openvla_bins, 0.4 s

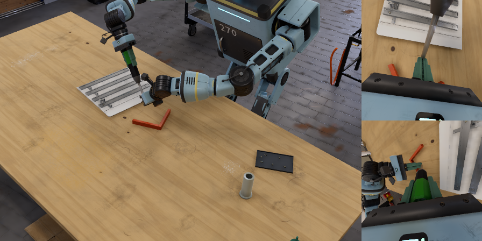R -214 -246 1968, 34 93 14, -60 9 80, 33. L -148 -79 1984, -38 28 88, 81 -37 47, 1. Base. Camera 2036, 3 -77 -64

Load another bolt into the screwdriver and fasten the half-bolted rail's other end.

128 129 128 147 183 136 0 128 128 128 128 128 128 0 128 128 128
